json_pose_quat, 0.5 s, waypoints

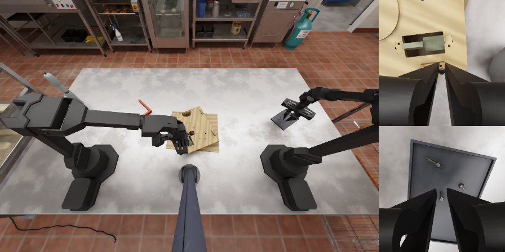R 315 -567 792, 0 0 -100, 69 73 0, 12. L 140 22 837, 5 -19 -98, -98 -22 -1, 6. Head 0 60. Camera -93 0 1412, 50 0 -87, 0 -100 0
{"right": {"position": [0.315, -0.567, 0.792], "rotation": [0.000, 0.369, 0.929, -0.001], "gripper": 0.012}, "left": {"position": [0.140, 0.022, 0.837], "rotation": [0.057, 0.776, -0.623, 0.078], "gripper": 0.006}, "head": [0.001, 1.046]}

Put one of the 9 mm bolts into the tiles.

{"right": {"position": [0.315, -0.567, 0.788], "gripper": 0.011}, "left": {"position": [0.140, 0.022, 0.835], "rotation": [0.059, 0.775, -0.624, 0.083], "gripper": 0.000}, "head": [-0.010, 1.048]}
